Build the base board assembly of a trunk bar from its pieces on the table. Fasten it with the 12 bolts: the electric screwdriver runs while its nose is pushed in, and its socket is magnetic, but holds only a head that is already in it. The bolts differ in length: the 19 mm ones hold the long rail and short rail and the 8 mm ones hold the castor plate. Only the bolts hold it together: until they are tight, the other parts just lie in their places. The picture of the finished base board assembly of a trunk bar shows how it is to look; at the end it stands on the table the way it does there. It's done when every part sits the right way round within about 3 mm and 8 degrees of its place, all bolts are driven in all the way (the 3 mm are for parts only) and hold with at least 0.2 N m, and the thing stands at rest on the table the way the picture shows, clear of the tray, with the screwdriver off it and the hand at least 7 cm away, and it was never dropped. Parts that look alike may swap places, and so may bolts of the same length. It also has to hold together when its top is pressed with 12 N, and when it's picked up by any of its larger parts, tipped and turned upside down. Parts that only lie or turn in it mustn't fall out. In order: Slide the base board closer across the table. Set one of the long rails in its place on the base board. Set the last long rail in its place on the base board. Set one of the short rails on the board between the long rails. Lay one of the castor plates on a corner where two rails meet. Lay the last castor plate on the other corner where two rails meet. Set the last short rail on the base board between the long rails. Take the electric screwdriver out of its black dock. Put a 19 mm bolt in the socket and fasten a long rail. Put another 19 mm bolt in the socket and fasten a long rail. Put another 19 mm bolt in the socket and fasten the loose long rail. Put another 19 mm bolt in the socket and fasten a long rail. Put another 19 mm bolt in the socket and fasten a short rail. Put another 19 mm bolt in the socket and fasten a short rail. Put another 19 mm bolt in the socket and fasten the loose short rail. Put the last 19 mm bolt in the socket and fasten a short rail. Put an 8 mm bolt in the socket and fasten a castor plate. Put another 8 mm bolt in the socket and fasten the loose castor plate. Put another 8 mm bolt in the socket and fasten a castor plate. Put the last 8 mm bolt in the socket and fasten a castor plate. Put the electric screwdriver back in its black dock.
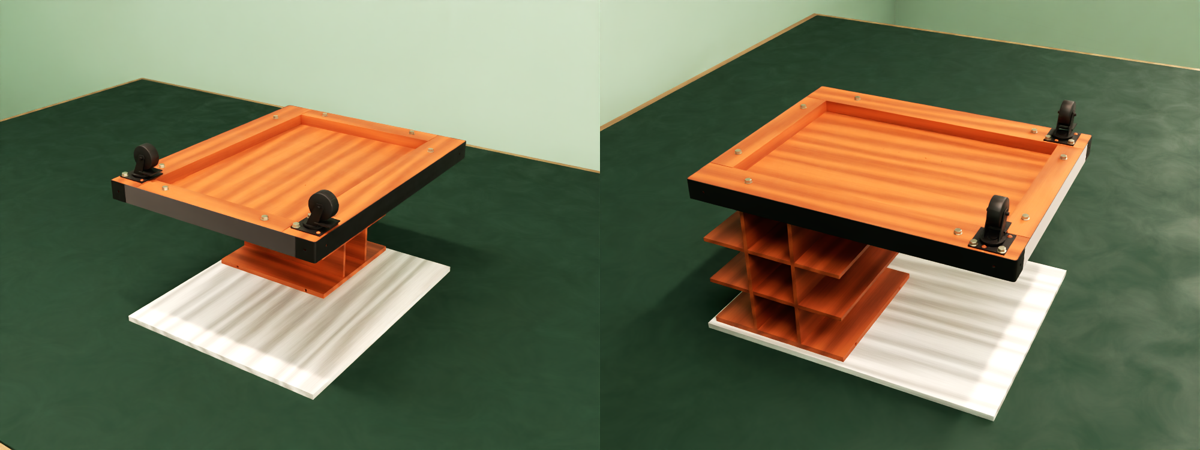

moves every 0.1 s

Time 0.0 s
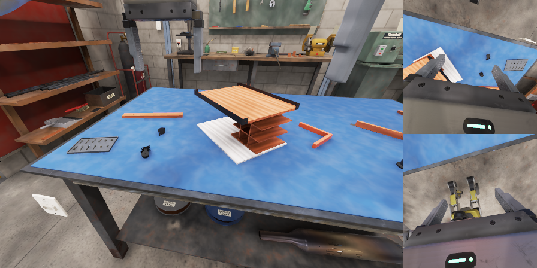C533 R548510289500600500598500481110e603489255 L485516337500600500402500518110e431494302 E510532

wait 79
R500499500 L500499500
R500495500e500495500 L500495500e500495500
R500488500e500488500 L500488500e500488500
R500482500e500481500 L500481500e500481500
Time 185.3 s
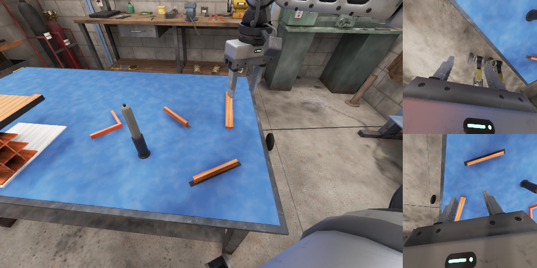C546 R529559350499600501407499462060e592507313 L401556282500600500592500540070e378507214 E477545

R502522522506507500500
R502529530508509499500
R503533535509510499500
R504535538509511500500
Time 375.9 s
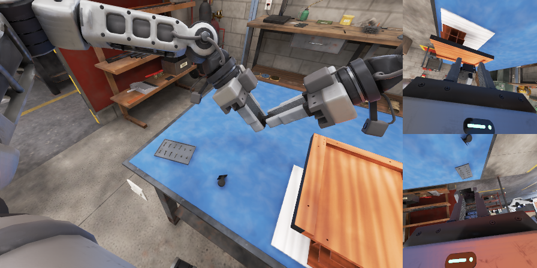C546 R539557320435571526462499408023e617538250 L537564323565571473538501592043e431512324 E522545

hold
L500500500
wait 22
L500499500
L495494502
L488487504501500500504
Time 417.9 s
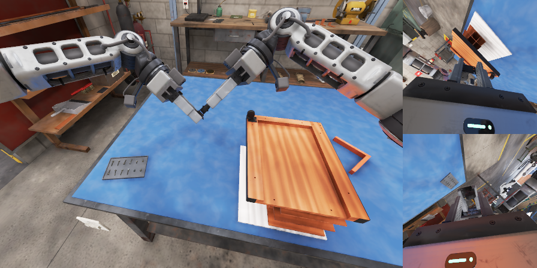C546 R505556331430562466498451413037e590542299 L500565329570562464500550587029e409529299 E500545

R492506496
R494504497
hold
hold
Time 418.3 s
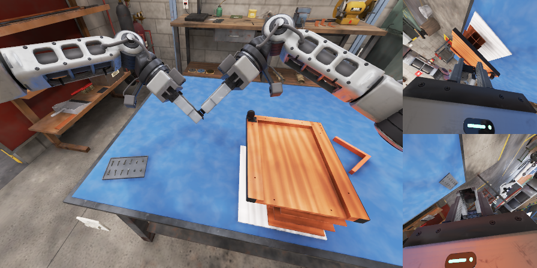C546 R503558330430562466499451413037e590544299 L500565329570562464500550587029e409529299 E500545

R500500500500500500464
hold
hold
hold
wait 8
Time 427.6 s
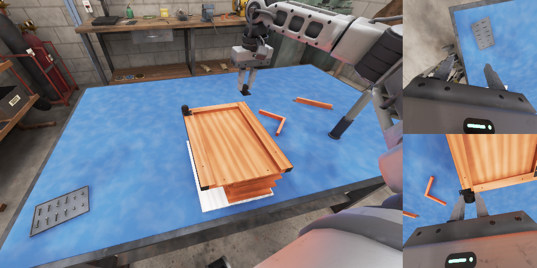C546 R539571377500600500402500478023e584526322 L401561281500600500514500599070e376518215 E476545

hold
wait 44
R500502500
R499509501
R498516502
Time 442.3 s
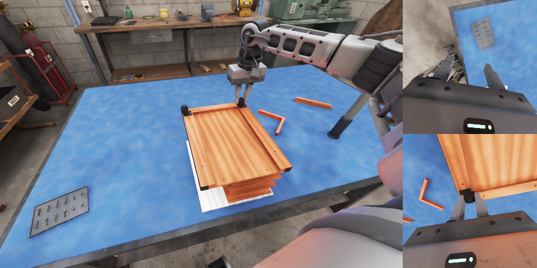C546 R538583376500600502403501478023e586530322 L401561281500600500514500599070e376518214 E475545

R502497501
R501498501
R500500501
R500501501
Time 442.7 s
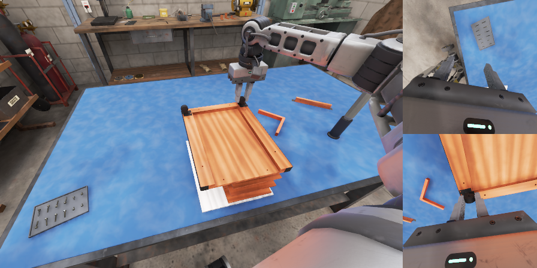C546 R538583377500600502402501478023e586530322 L401561281500600500514500599070e376518214 E475545

R500503500
R499504500 L500500500
R500504500
R500504500
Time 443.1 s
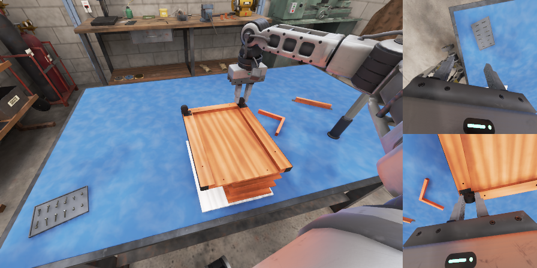C546 R538584377500600502402500478023e586531322 L401561281500600500514500599070e376518214 E475545

hold
hold
hold
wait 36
R501503500500500499515
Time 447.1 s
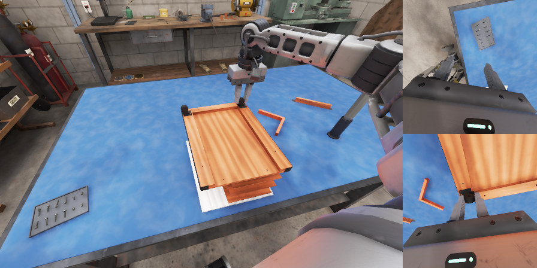C546 R538584377500600502402500478023e586531322 L401561281500600500514500599070e376518215 E475545

R501503500500500499510
R500501500500500500500
hold
R500497500
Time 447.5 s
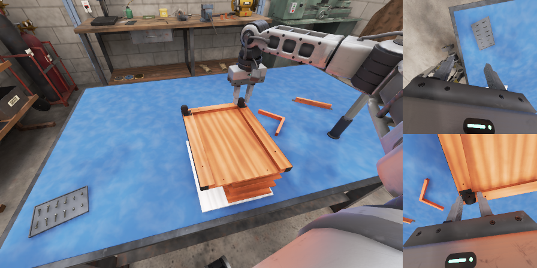C546 R538584377500600502402501478033e586531322 L401561281500600500514500599070e376518214 E475545

R500491501
R500483501500500500508
R499476500
R499473499499500500519
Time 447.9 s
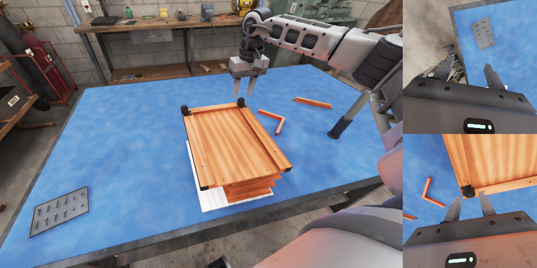C546 R538578377500600502402501478041e585529322 L401561281500600500514500599070e376518214 E475545

R500472499
R500475499499500501506
R501480500
R501488500499500500500
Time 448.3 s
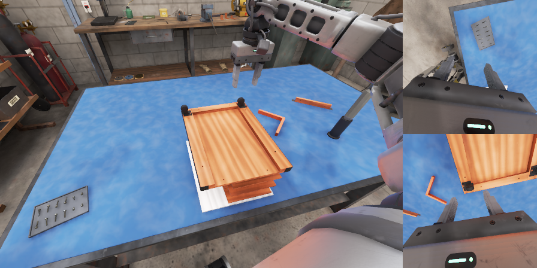C546 R538567377499600501403500478060e584525322 L401561281500600500514500599070e376518214 E475545

R500495500
R500499500
hold
hold
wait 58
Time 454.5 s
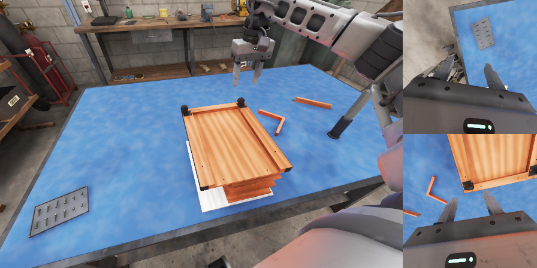C546 R538566377500600500402500478060e584525322 L401561281500600500514500599070e376518214 E475545

R499499495
R496498488500500500503
R494496478
R492495469500500500503
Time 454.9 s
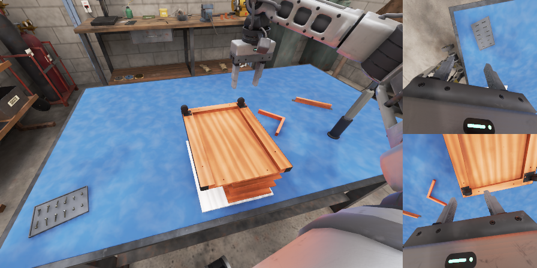C546 R536565370500600500403500478066e586525321 L401561281500600500514500599070e376518214 E475545

R492494462
R492494458
R492495457
R492495458499500500503
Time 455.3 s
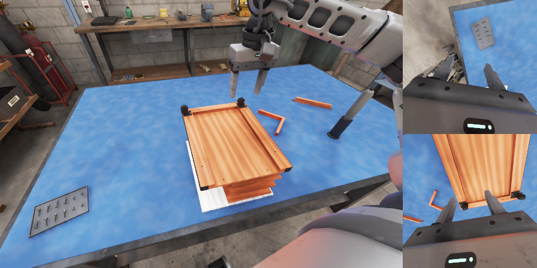C546 R533563352500600501403500478069e593525317 L401561281500600500514500599070e376518214 E475545

R493496464
R495497470
R496497478
R496497484
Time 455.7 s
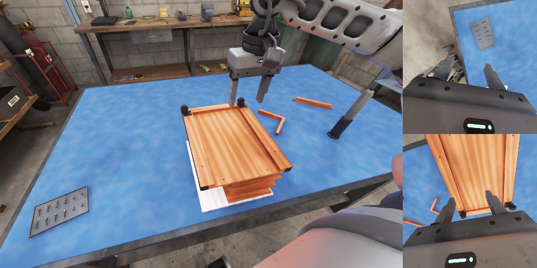C546 R530561341500600500402500478069e595525315 L401561281500600500514500599070e375518214 E475545

R497498492500500500500
R499499497500500500504
hold
hold
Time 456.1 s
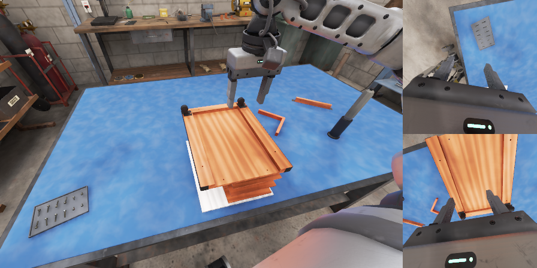C546 R530561339500600500402500478073e595525315 L401561281500600500514500599070e376518214 E475545

R500500500500500500497
hold
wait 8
B500500501
R498500501 L499500498 B500500505
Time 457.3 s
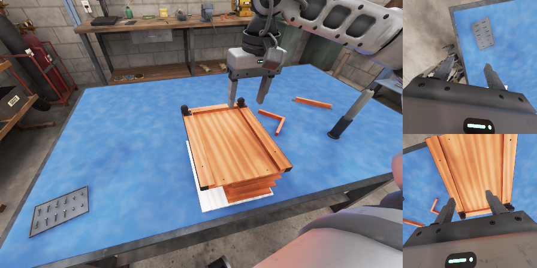C546 R530561339500600500402500478070e595525315 L401561281500600500514500599070e376518214 E475545

R495500501500499500500 L497500495500499500500 B500500513
R490500502500497500500 L495500491500497500500 B500500521
R487500502500496500500 L494500489500497500500 B500500529
R486500502500497500500 L493500488500497500500 B500500536
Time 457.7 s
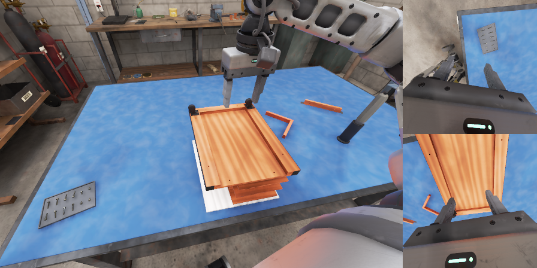C546 R526561340500600500403500475070e592524317 L399561278500600500511500599070e375519211 E475545

R486500502500497500500e489495507 L493500487500496499500 B500500543
R486500502500497500500 L494500487500496499500 B500500549
R487500502500497500500 L495501488500497500500 B500500555
R488501502500497500500 L495501489500497500500 B500500561
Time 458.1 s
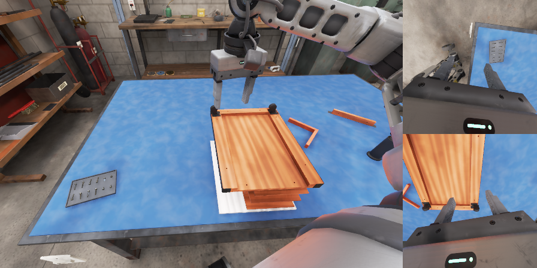C546 R521562341500600500404500470070e588524320 L396562272501600500506500600070e375521205 E475545

R488500502500497500500 L495499489500497500500 B500500566
R488499501500497500500 L496499490 B500500571
R490499500500497500500 L496500491500498500500 B500500575
R491500500 L496500492500498500500 B500500579
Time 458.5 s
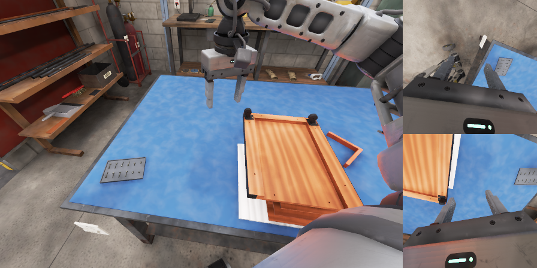C546 R516562341500600499406500466070e583523323 L395562268501600500503500600070e376523200 E475545

R492500500501498500500 L497500492500498500500 B500500581
R494500501 L498500494 B500500583
R496500501500499500500 L499500496500499501500 B500500584
R497500500 L499500497 B500500585
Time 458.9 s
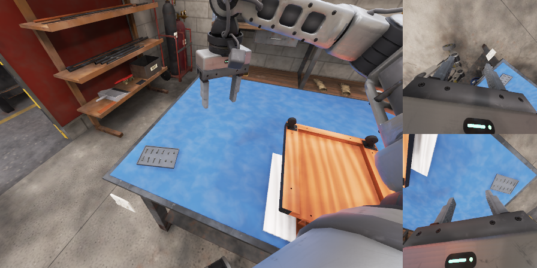C546 R513562342500600500407500464070e578523326 L394562266501600500501500600070e377524193 E475545

R497500499500499500500 L499500497499499500500 B500500585
B500500584
R501500500 L500500501 B500500583
R503500500 L501500502 B500500581
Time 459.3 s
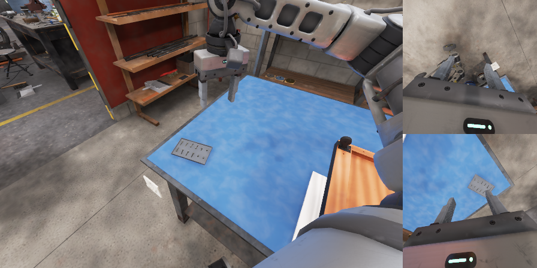C546 R512562342500600500407500463070e577523326 L393562265500600500499500600070e377524193 E476545

R504500500500501501500 L502500503500501500500 B500500578
R505500500500502501500 L502500505 B500500573
R506500500500502500500 L502499506500502500500 B500500569
R508500500 L503500507500502500500 B500500565
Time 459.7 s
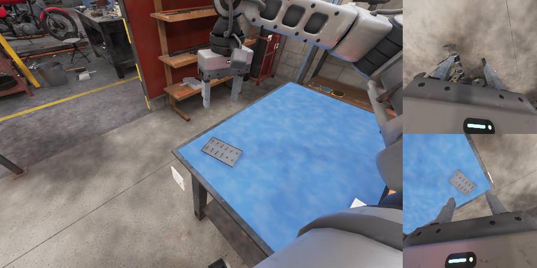C546 R514562342499600500406499465070e580523325 L394562266500600500501500600070e376524196 E476545

R509500499500502500500 L503500508500502500500 B500500560
R510500499500503500500 L504500509500502500500 B500500553
R510500499500503500500 L505500510500503500500 B500500546
R512500499500503500500 L505500511500503500500 B500500540
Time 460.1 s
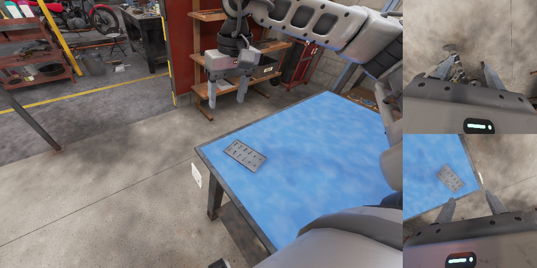C546 R518562341500600500405500469070e586524321 L396562270500600500505500600070e375522203 E476545

R512500498500503500500 L505500511500503500500 B500500533
R513500498500503500500 L505500511500503500500 B500500526
R514500498500503500500 L506500512500503500500 B500500518
R515500498500503500500 L506500513500503500500 B500500511
